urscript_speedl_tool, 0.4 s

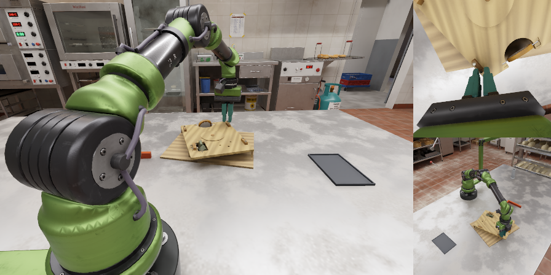R 78 254 717, 1 100 0, -97 1 24, 11. Camera 314, -1 43 90, 100 1 0

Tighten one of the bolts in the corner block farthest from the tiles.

speedl(in_tool([0.001, 0.010, 0.000, 0.00, -0.01, -1.48]), a=5)
rq_move(224)
